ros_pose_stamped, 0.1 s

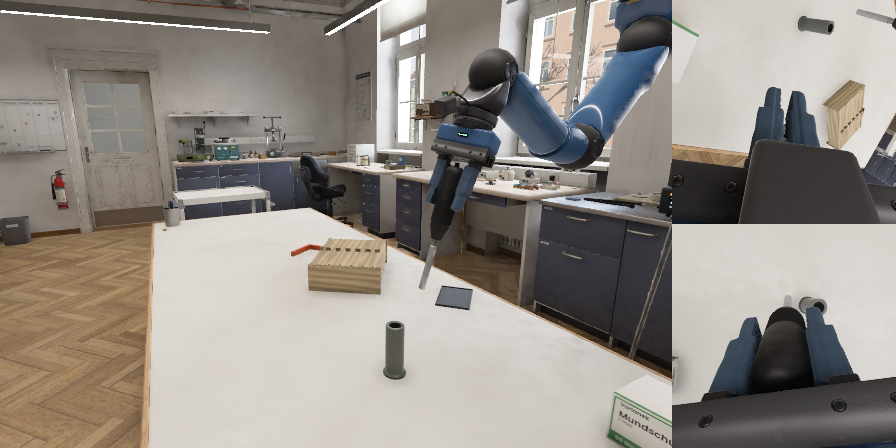R 733 -135 383, 38 -1 -93, 40 -90 17, 36. L 507 104 372, 47 -50 -73, 31 -68 67, 7. Base. Camera 1173 391 501, -40 -89 -23, -91 41 -2
right_pose: {position: {x: 0.7327, y: -0.1353, z: 0.3833}, orientation: {x: 0.957, y: 0.219, z: 0.185, w: 0.049}}
right_gripper: {position: 0.0363}
left_pose: {position: {x: 0.5071, y: 0.1039, z: 0.3720}, orientation: {x: 0.899, y: 0.238, z: 0.176, w: 0.324}}
left_gripper: {position: 0.0074}
base: {forward: 0.0000, left: 0.0000, turn_left: 0.000}

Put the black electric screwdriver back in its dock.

right_pose: {position: {x: 0.7320, y: -0.1306, z: 0.3852}, orientation: {x: 0.956, y: 0.219, z: 0.185, w: 0.052}}
right_gripper: {position: 0.0279}
left_pose: {position: {x: 0.5066, y: 0.1081, z: 0.3718}, orientation: {x: 0.898, y: 0.238, z: 0.176, w: 0.325}}
left_gripper: {position: 0.0087}
